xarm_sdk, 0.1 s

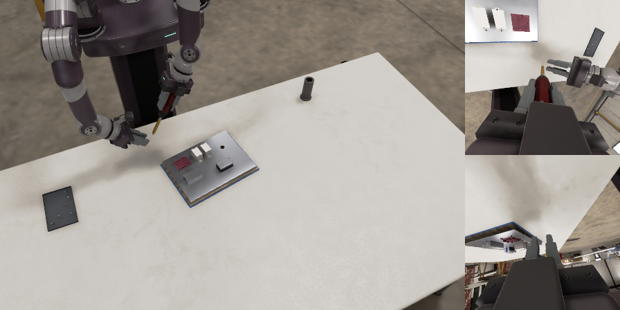R 341 -127 81, -2 69 -73, -100 0 3, 17. L 341 -26 210, -1 -47 -89, -1 -89 47, 30. Base. Camera 1300 -242 1193, -55 27 -79, 42 91 2
right.set_servo_cartesian([341.3, -127.0, 81.2, 177.7, 43.5, -91.3])
right.set_gripper_position(152)
left.set_servo_cartesian([340.8, -26.4, 209.9, 152.3, 0.0, -0.7])
left.set_gripper_position(274)
base.move(0.0, 0.0, 0.0)

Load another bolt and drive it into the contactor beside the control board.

right.set_servo_cartesian([352.5, -169.7, 79.1, 177.4, 38.1, -92.0])
right.set_gripper_position(125)
left.set_servo_cartesian([347.3, -17.0, 211.5, 155.4, -0.9, -2.3])
left.set_gripper_position(1)
base.move(-0.1, 0.0, 0.0)
